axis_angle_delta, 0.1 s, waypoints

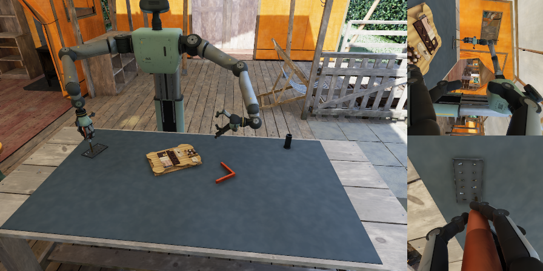R 496 -386 145, 1 1 -100, 23 97 1, 27, tips 0 -19 144, 23 -1 146, 0 26 146, -23 1 145. L 449 409 270, -1 -100 0, 0 0 100, 43, tips 0 31 129, 23 -100 131, 0 -30 130, -23 -102 129. Base. Camera 1809 476 987, -85 -9 -52, -10 100 0

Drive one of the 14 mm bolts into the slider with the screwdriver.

right position: -0.9 0.2 -1.1; rotation: 0.05 -0.61 0.79 0.3; gripper: 1.3; thumb: 0.0 2.5 -1.2; index: 0.0 0.0 0.0; middle: 0.0 -3.0 -1.3; ring: 0.0 -0.2 -0.1
left position: 0.0 0.0 0.0; gripper: 4.4; thumb: 0.0 0.1 0.0; index: 0.0 -0.3 -0.3; middle: 0.0 0.0 0.0; ring: 0.0 0.0 0.0
base: 0.0 0.0 0.0
